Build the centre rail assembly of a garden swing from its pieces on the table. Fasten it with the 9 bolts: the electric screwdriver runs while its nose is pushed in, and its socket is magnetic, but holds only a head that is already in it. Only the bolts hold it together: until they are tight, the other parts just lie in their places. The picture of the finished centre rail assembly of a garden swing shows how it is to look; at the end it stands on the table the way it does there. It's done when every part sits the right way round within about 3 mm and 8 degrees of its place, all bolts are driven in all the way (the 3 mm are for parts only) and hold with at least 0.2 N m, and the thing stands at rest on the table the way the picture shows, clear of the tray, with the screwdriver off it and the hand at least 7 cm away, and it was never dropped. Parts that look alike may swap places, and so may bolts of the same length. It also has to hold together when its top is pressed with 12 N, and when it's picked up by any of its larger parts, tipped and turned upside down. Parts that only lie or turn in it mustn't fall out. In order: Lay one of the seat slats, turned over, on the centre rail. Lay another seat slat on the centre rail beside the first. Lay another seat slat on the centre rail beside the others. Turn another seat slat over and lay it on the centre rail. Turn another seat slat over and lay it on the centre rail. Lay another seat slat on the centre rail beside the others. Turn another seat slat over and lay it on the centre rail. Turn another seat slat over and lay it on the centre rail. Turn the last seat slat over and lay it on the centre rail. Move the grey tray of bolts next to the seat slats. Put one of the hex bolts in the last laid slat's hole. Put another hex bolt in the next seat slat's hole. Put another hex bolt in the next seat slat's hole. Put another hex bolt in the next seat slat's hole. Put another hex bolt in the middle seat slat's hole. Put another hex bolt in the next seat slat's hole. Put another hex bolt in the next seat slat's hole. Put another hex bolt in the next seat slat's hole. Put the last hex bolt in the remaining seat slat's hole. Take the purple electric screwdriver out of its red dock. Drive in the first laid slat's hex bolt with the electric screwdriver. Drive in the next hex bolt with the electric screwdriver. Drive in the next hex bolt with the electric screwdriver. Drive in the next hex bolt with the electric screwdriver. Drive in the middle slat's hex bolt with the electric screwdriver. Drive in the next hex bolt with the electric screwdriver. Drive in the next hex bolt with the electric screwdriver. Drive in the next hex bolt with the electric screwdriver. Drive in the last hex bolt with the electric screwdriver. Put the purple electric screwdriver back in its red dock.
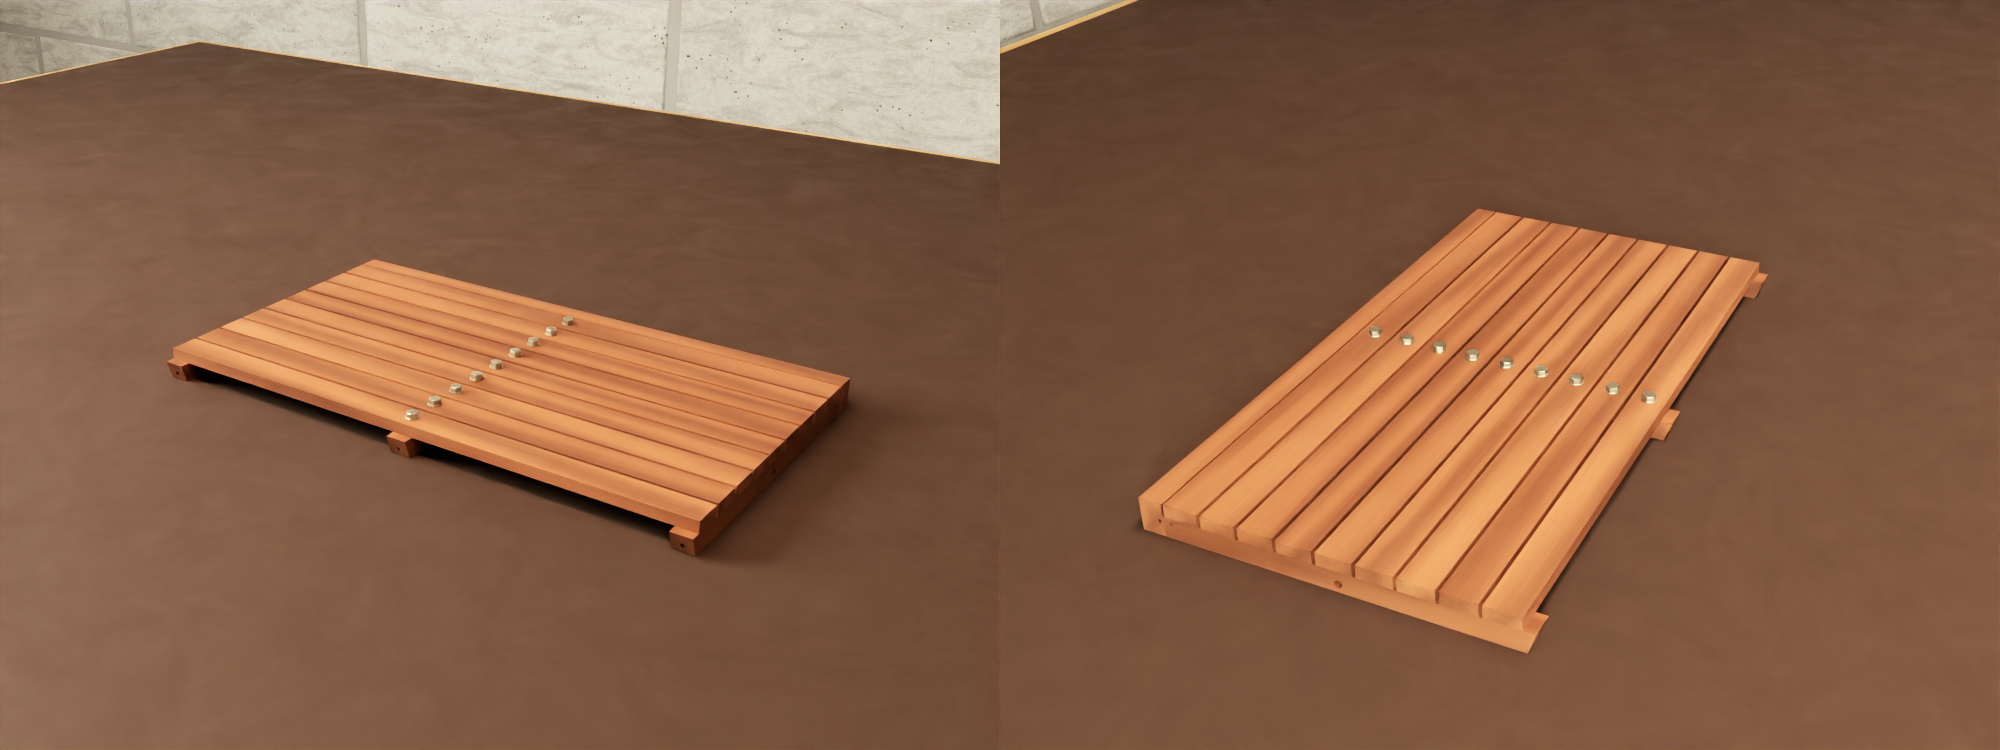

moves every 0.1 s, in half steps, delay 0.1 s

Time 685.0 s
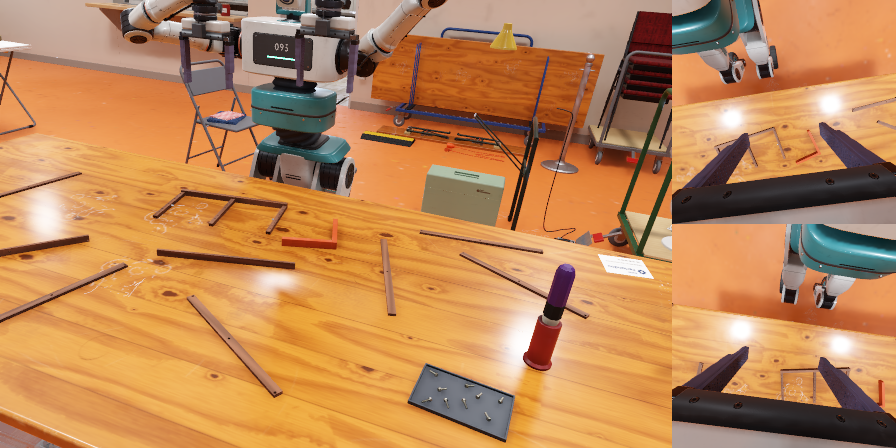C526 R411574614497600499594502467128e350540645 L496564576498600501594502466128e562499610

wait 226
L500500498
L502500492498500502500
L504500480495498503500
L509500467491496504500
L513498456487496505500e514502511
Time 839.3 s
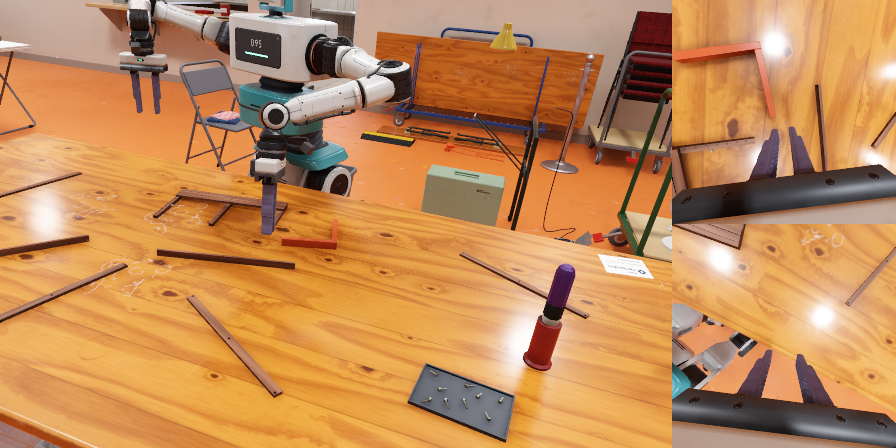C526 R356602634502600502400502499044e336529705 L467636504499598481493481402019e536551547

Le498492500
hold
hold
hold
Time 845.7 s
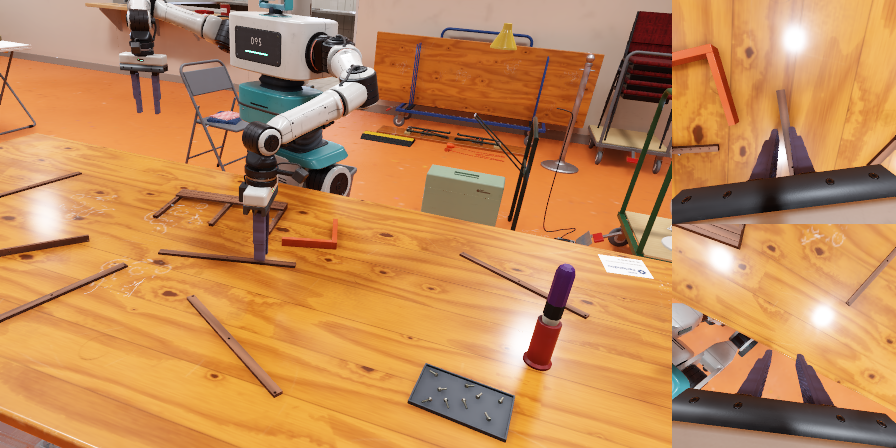C526 R356603634502600502400502499044e336528705 L466641486500600502492502400019e516555541

L482500500
L469502500500500500506
L461504500
L455504501500500500505
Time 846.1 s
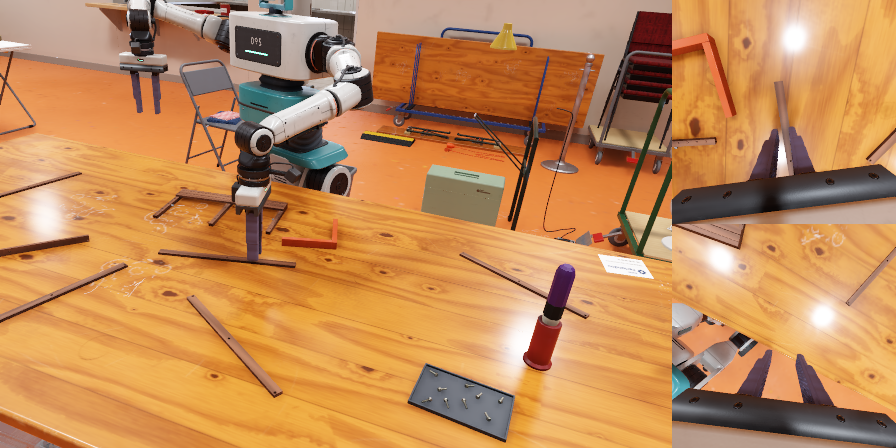C526 R356603634502600502400502499044e336528705 L461642486500600502492502400019e513555541

L455502501
L457502501500500500503
L459502500
L465506499
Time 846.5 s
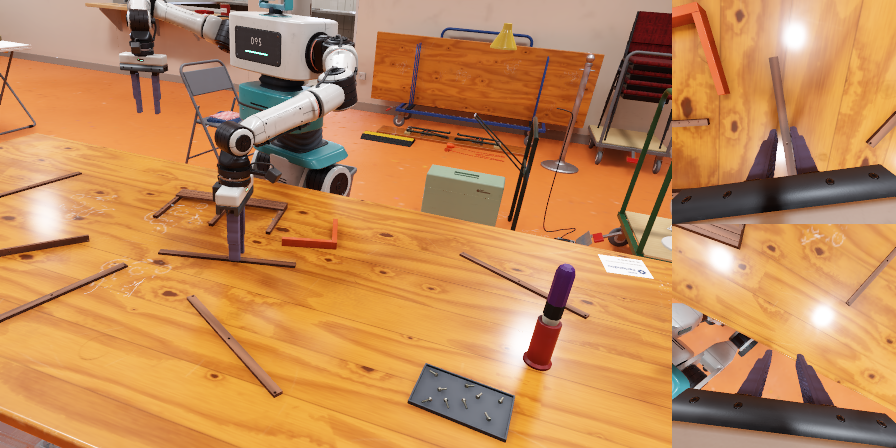C526 R356603634502600502400502499044e336528705 L451642486500600502492502400024e503556540

L478510499
L490512500
L498510500
L502508498
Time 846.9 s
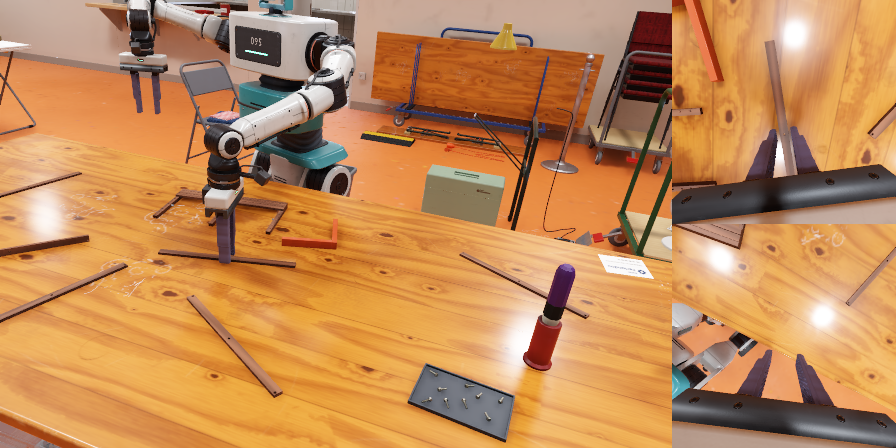C526 R356603634502600502400502499044e336528705 L447644486500600502492502400025e497558541

L500506498
hold
hold
hold
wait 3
